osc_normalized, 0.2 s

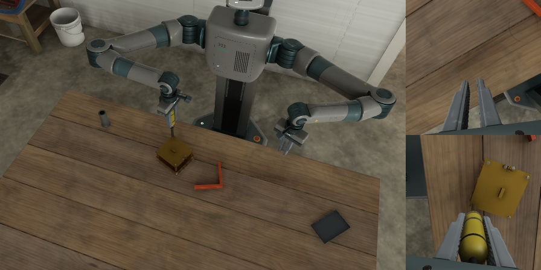R 456 -185 214, -1 -1 -100, 98 -18 0, 31. L 445 330 218, 0 0 -100, -36 -93 0, 14. Base. Camera 1308 218 1468, -54 -16 -82, -32 95 2

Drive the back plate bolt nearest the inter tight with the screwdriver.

[-0.006, -0.003, -0.003, 0.000, 0.000, 0.000, 1.00, 0.000, 0.000, 0.000, 0.000, 0.000, 0.000, 0.78, 0.000, 0.000, 0.000]
